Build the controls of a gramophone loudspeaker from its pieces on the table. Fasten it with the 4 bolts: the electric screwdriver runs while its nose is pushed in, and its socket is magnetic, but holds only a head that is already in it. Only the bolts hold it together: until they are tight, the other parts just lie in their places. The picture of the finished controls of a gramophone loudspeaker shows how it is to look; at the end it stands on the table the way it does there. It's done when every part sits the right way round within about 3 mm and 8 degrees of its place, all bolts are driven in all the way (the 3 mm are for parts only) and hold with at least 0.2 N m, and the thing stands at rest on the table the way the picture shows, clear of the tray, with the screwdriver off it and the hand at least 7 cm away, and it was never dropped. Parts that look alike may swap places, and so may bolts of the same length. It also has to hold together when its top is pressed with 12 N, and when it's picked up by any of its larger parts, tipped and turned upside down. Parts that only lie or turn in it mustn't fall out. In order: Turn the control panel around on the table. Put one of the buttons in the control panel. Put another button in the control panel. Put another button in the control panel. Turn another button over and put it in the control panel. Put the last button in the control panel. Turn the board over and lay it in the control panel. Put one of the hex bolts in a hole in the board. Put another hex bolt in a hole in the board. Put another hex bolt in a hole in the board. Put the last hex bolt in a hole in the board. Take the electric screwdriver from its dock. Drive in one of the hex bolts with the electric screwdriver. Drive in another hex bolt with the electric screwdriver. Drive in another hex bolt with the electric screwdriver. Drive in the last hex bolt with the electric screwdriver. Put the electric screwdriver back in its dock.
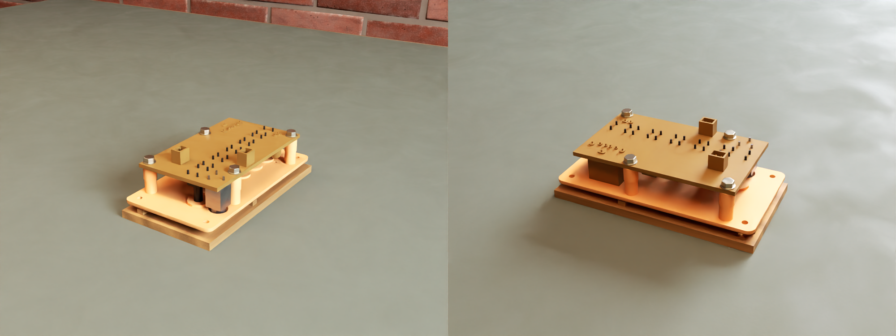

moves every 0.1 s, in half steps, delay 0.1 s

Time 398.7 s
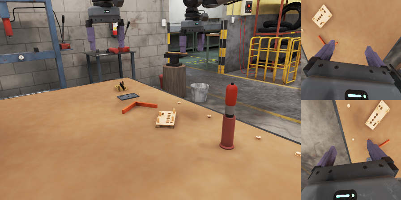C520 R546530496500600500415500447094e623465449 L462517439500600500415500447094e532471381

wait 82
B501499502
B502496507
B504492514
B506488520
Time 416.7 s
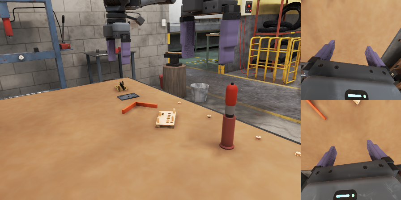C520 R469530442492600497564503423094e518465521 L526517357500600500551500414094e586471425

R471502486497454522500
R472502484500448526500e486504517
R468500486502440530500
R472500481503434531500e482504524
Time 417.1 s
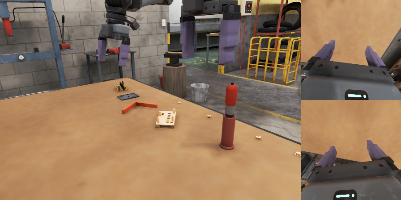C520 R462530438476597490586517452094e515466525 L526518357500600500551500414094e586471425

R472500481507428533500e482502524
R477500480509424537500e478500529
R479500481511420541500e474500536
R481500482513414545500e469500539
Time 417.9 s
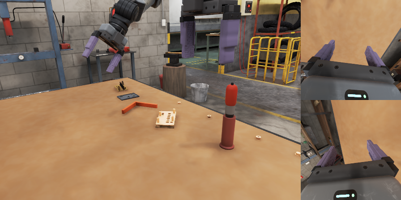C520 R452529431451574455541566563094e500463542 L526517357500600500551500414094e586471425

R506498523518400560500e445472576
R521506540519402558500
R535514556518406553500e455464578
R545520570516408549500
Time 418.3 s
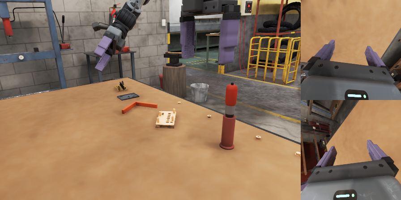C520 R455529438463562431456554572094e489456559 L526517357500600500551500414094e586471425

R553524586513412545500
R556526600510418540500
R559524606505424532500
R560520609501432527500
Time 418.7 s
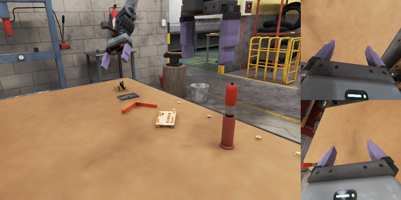C520 R467535458492562422408525529094e482447575 L526517357500600500551500414094e586471425

R559514611499438523500
R557508610498444518500
R552502602496452514500
R549498593493458510500
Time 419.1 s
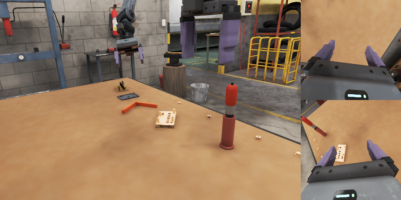C520 R480538482517562423402508485094e480438588 L526517357500600500551500414094e586471425

R544496582493464507500
R536492569492472504500
R531492554493480503500
R523494542494484501500
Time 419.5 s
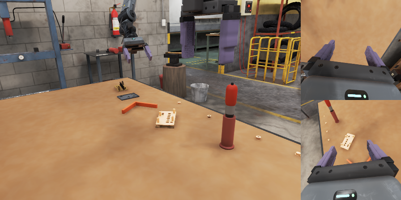C520 R489536500532559426408501460094e481432596 L526517357500600500551500414094e586471425

R514494526497490501500
R507496512499496502500
hold
R500502500
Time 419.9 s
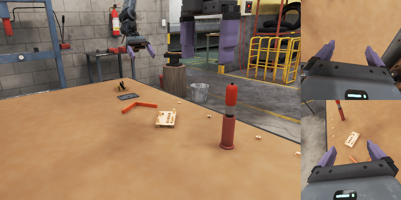C520 R492535505536558427411499455094e481431598 L526517357500600500551500414094e586471425

hold
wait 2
R500500500
L496498499498502499500
L488492497496506499500
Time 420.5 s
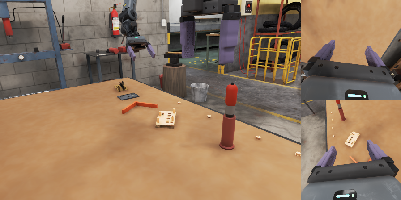C520 R492536505536558427411499455094e481431597 L526517357500600500551500414094e586471425

L474484495492512502500
L463478495486518503500
L450472496482524502500
L439464498477530502500
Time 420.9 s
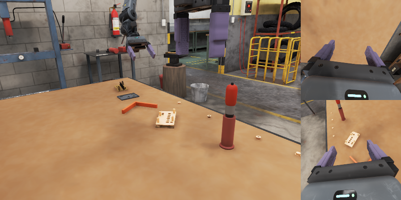C520 R492536505536558427411499455094e481431598 L520514356499600491541492409094e586470422

L428458503474534502500
L418456511472540503500
L410456524471546505500
L407458539469552503500
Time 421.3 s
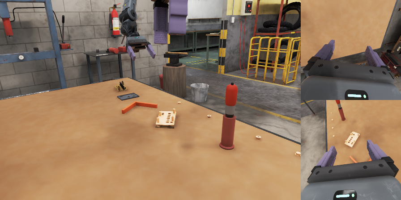C520 R492536505536558427411499455094e481431598 L503504358492596472514473405094e584467418

L406460555469556503500e496486473
L410468570470560502500
L420480588472564498500e497484472
L434498607476568496500e497484472
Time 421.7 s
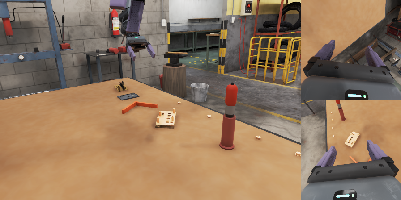C520 R492536505536558427411499455094e481431597 L482496372475587457474451417094e583464411

L450514618480570494500e498482470
L467528629484570492500e497482472
L475534647490568493500e488482478
L474532665499564497500e474480485
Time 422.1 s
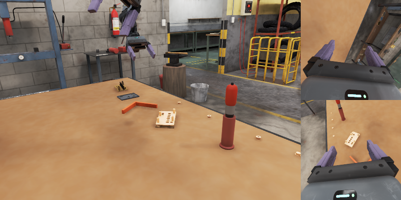C520 R492536505536558427411499455094e481431598 L472500399458582462434443450094e582459405

L476526681510558499500e457476493
L488520684517552497500e445472500
L511524675519548493500e444468501
L534530655517542485500e447466501
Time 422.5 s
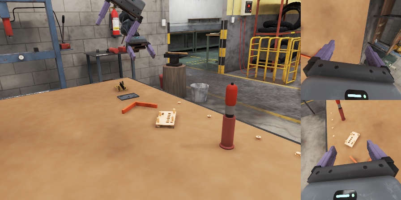C520 R492535505536558427411499455094e481431598 L469506439448585488418447479094e571453403

L555538630513538480500e447466503
L571542600509534475500e451464501
L582544571504528472500e456464502
L586540545501522469500e460466502
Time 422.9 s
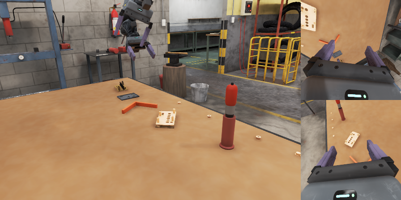C520 R492536505536558427411499455094e481431598 L483515464462592508408462500094e561445404

L585538523497518469500e465468503
L582534504493514471500e467468502
L572528493492510473500e472472503
L562522483491508475500e476476503
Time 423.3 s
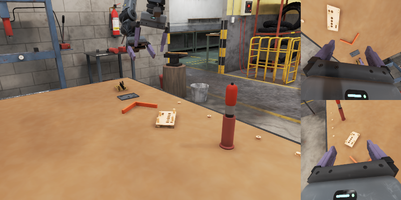C520 R492536505536558427411499455094e481431598 L502524468484598507402483513094e554439404

L551516481492506480500e481478504
L539512480491502484500
L527508484493500488500e489488502
L517504492497500493500
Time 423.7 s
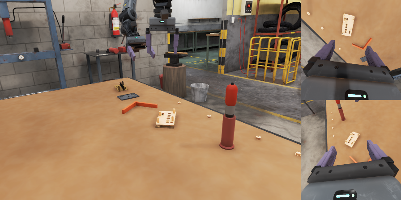C520 R492536505536558427411499455094e481431597 L512527464498600501401498517094e551435404

hold
hold
hold
L500500500
hold
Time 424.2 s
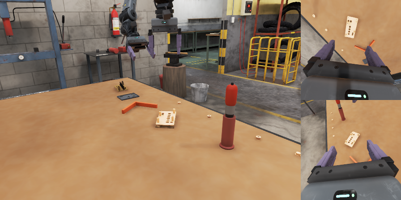C520 R492536505536558427411499455094e481431597 L514527463500600500401500517094e551435404

hold
R500504500 L500504500
R500516500 L500516500e496514502
R500530500 L500530500e496530502
R502540501e495540497 L500540500e497544501
R500550500e495548497 L500550500e500552500
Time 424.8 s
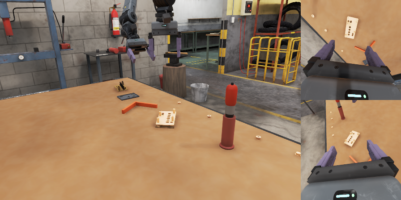C520 R492541505536558427411499455094e481437597 L514532463500600500401500517094e551441404

R501558498e498560499 L500558500e497560501
R503564499e499566502 L500562500e496566499
R500564500e495568504 L500564500e495570497
R499562502e493566507 L500562500e492570494
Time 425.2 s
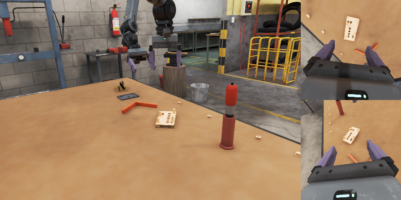C520 R492554505536558427411499455094e482450596 L514546463500600500401500517094e552454405

R500556500e489562509 L500556500e488566492
R500548500e485556512 L500548500e485560490
R498538499e484546513 L500538500e483550489
R497524501e484532513 L500524500e483538489
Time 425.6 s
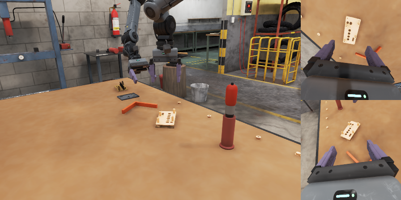C520 R492566505536558427411499455094e482461596 L514558463500600500401500517094e552464405

R500510500e485518512 Le485522490
Re490508508 Le488510492
hold
hold
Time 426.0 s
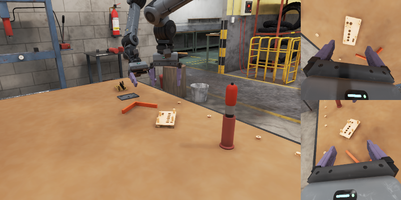C520 R492568505536558427411499455094e481463597 L514560463500600500401500517094e551467404

hold
hold
L500502500
hold
hold
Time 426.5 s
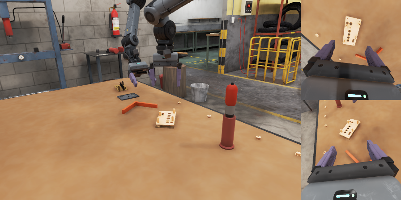C520 R492568505536558427411499455094e481463597 L514560463500600500401500517094e551467404

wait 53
R500502500498498499486 L500506500
R500512500 L500522500
R500520500 L502544501
R500522500 L502570501498502499500
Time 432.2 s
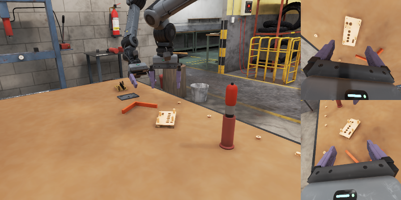C520 R492570505537557427411499454081e481465595 L514565463500600500401500517094e552469406

R500520500 L501584503
R499512502 L499582502
L501570498
R500500500 L501548498
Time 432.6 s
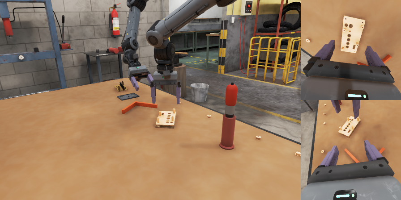C520 R492573505537557427411499454080e481466594 L514583463501600499402501518094e553476412

L500528500
hold
hold
hold
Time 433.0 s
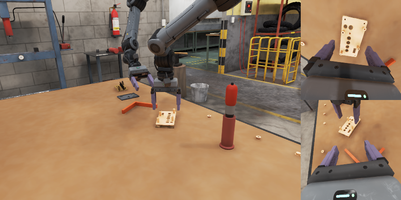C520 R492573505537557427411499454080e481466594 L514586463500600500402500518094e553478414

L501500498
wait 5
L500502500
L498508499
L498514499
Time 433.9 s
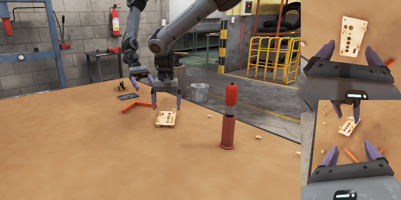C520 R492573505537557427411499454080e481466594 L514587463500600499402500518094e554478414

L498524499
L500532500
L500530500
L500528500
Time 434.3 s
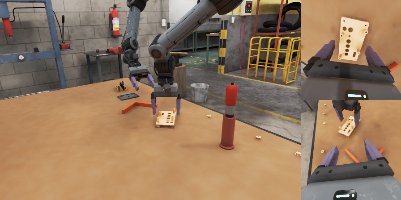C520 R492573505537557427411499454080e481466594 L514593463500600500402500518094e554481417

L498526499
L498524499
L500518500
L502512501
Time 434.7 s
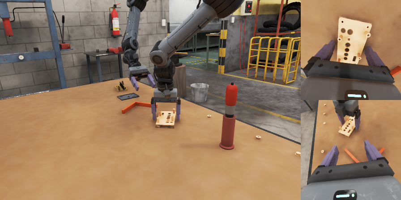C520 R492573505537557427411499454080e481466594 L513598463500600500402500518094e554483420

L500506500
L500502500
hold
L500500500500500500460
L500500500500500500460
L500500500500500500460
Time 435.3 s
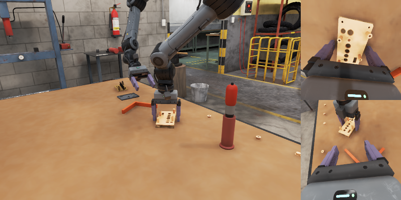C520 R492573505537557427411499454080e481466594 L514599463500600500402500518094e554483421

hold
L500500500500500500460
L500500500500500500490
L500500500500500500490
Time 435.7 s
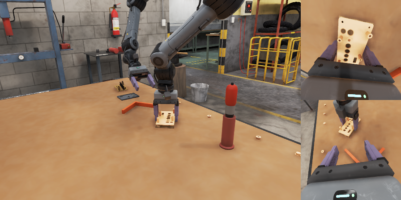C520 R492573505537557427411499454080e481466594 L514599463500600500402500518077e554483421

L500500500500500500490
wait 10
L500498500500498500500
L500494500499490502500e498500489
L498488499500478500500
L498484499500458500500
L500486500500440500500
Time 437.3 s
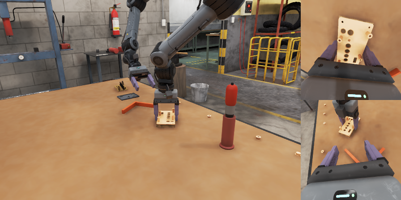C520 R492573505537557427411499454080e481467595 L513597463500600499400500505077e555484418

L503492499500444500500
L501496498500456500500
L500498500500462500500
L499500502500462500500
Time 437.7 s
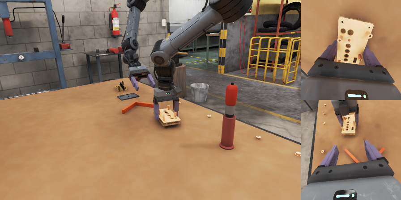C520 R492573505537557427411499454080e481467594 L513596462500600499406500466077e559487418

L499500502500460500500
L500498500500458500500
L501498498500454500500
L501500498500452500500
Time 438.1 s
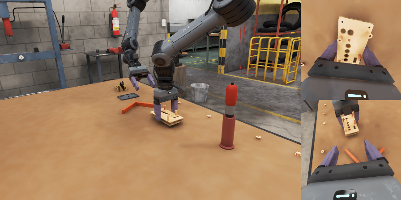C520 R492573505537557427411499454080e481467594 L513596463500600499422500438077e563490418

L500500500500448500500e514510504
L501500503500446500500
L500498500500448500500
L500500500500448500500
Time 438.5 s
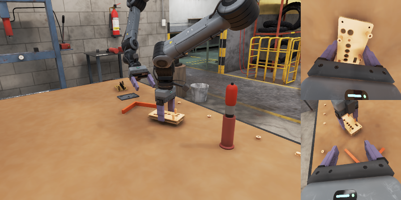C520 R492573505537557427411499454080e481467594 L513596463501600500453500412077e567493420

L498500499500448500500
L499500502500450500500
L500500500499452502500
L500500500499456502500
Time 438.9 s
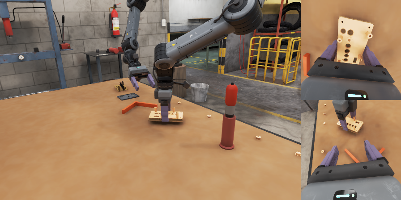C520 R492573505537557427411499454080e481467594 L513596462501600500491500400077e571496422

L502500501500460500500
L499500502500462500500e510508507
L499500502500462500500
L500502500500462500500
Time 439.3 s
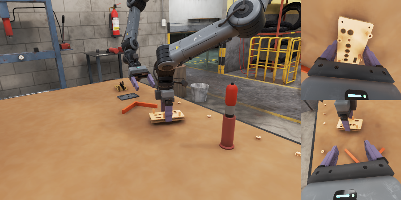C520 R492573505537557427411499454080e481467594 L513596462501600500523500403077e574498424

L500506500502448501500
L500508500500436500500
L502512501500448500500
L500514500499470502500
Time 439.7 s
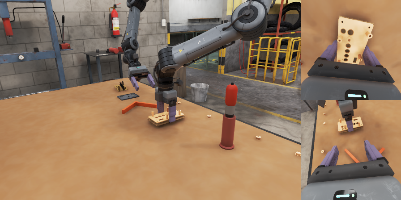C520 R492573505537557427411499454080e481467594 L513597462501600501560500420077e578502427

L499510497499488502500
L498504499
L500502500500500500500
hold
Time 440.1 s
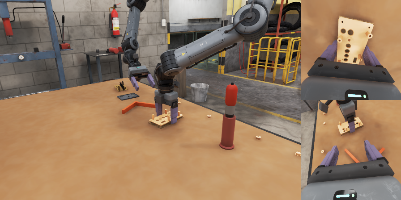C520 R492573505537557427411499454080e481467594 L513599462500600500567500426077e579502428

hold
hold
hold
L500500500500500500516
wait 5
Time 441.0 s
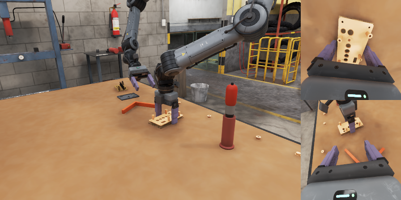C520 R492573505537557427411499454080e481467594 L513599462500600500567500426093e579502428

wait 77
L500498500
L500490500e495498497
L500476500
L500458500
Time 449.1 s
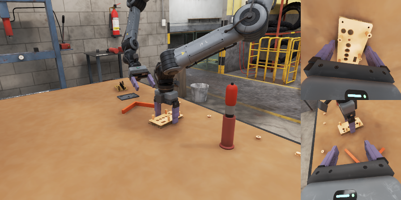C520 R492573505537557427411499454080e481467594 L513596462500600500567500426093e579502427

L507450500501500498460
L521452502501502498460
L539460502500504500460
L564474504498506499500
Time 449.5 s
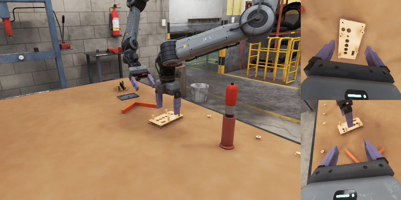C520 R492573505537557427411499454080e481467594 L518586462500600501566501425087e586503426

L583488509498508499460e562510483
L590496509500510500460
L592498506501510498500
L594502507501508498500
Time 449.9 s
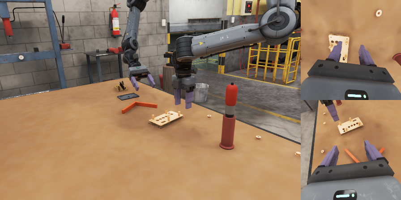C520 R492573505537557427411499454080e481467594 L537584464500600500560500420040e601505421

L593508509500508500500
L590514509500510500500e554482459
L581518508501510498500
L560526504500506500500
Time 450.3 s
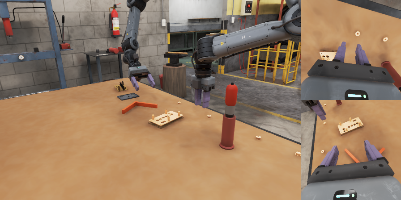C520 R492573505537557427411499454080e481467595 L557587466501600500555500416033e614502413

L538530504500504500500
L518524502
L504518501
hold
